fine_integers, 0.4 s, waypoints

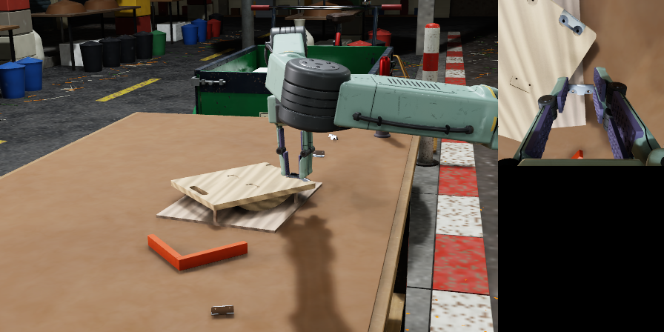R 664 -218 90, -6 2 -100, -98 18 6, 32. Base. Camera 382 1092 483, 27 -92 -28, -96 -27 -2
66402,-21772,8997,19943,-23860,-767,3154,0,0,0

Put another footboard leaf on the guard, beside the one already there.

68649,-29652,8845,15258,-27187,-860,2391,-1,2,0
